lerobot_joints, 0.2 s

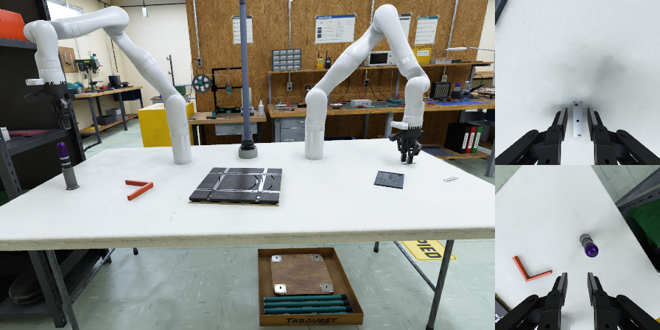R joints -82 31 -52 84 24 77 170, 353 -681 272, 0 1 -100, -62 -78 -1, 30. L joints -87 41 -24 113 31 32 121, 199 712 30, 0 0 -100, -98 -18 0, 30. Camera 1373 41 430, -94 -3 -33, -2 100 -4
{"right_j1.pos": -82.4, "right_j2.pos": 31.1, "right_j3.pos": -52.3, "right_j4.pos": 84.0, "right_j5.pos": 24.4, "right_j6.pos": 77.0, "right_j7.pos": 170.2, "right_grip.pos": 35, "left_j1.pos": -87.1, "left_j2.pos": 41.2, "left_j3.pos": -24.4, "left_j4.pos": 113.4, "left_j5.pos": 30.9, "left_j6.pos": 31.9, "left_j7.pos": 121.3, "left_grip.pos": 35}

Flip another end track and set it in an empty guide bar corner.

{"right_j1.pos": -82.0, "right_j2.pos": 29.4, "right_j3.pos": -54.6, "right_j4.pos": 86.1, "right_j5.pos": 19.8, "right_j6.pos": 79.0, "right_j7.pos": 165.5, "right_grip.pos": 35, "left_j1.pos": -86.8, "left_j2.pos": 41.6, "left_j3.pos": -24.0, "left_j4.pos": 113.6, "left_j5.pos": 31.3, "left_j6.pos": 31.2, "left_j7.pos": 121.1, "left_grip.pos": 35}
